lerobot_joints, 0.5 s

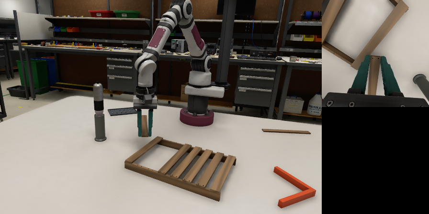R joints 19 38 101 -13 48 127, 389 -135 73, -1 0 -100, 36 -93 0, 24. Camera 1126 136 428, -91 -27 -31, -29 96 3
{"j1.pos": 19.1, "j2.pos": 38.0, "j3.pos": 101.3, "j4.pos": -12.8, "j5.pos": 47.9, "j6.pos": 127.4, "grip.pos": 31}

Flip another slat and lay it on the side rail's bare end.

{"j1.pos": 12.5, "j2.pos": 53.1, "j3.pos": 71.7, "j4.pos": -17.1, "j5.pos": 64.5, "j6.pos": 154.3, "grip.pos": 28}
